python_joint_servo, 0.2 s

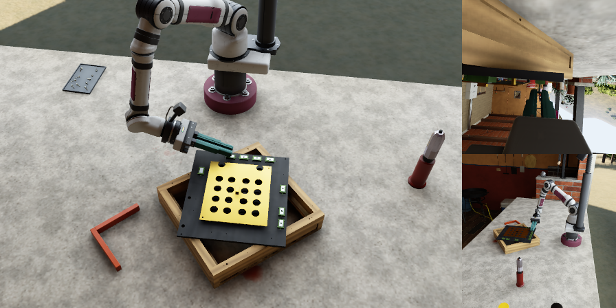R joints 30 57 107 27 97 -14, 326 42 96, 1 95 -30, -100 2 2, 6. Camera 1135 170 966, -67 -10 -73, -15 99 0
arm.servo_j([0.530, 0.988, 1.874, 0.475, 1.687, -0.250])
arm.gripper.move(0.006)

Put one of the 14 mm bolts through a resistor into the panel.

arm.servo_j([0.531, 1.000, 1.871, 0.476, 1.683, -0.256])
arm.gripper.move(0.000)
